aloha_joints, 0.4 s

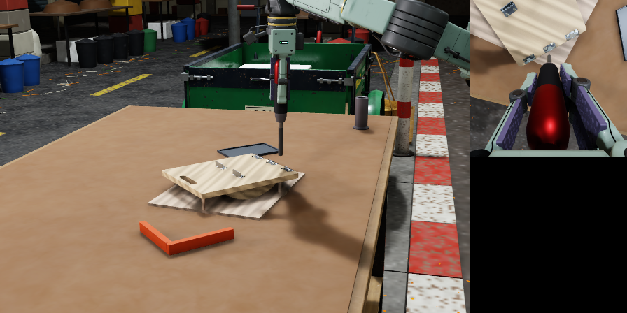R joints -65 105 74 104 72 100 -60, 687 89 207, 1 0 -100, 31 -95 0, 29. Torso joints 610. Base. Camera 386 1511 483, 27 -92 -28, -96 -27 -2
[-1.141, 1.840, 1.298, 1.807, 1.250, 1.753, -1.045, 0.24, 0.610, 0.000, 0.000, 0.000]

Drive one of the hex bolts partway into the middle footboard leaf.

[-1.127, 1.839, 1.307, 1.776, 1.259, 1.754, -1.026, 0.12, 0.610, 0.000, 0.000, 0.000]
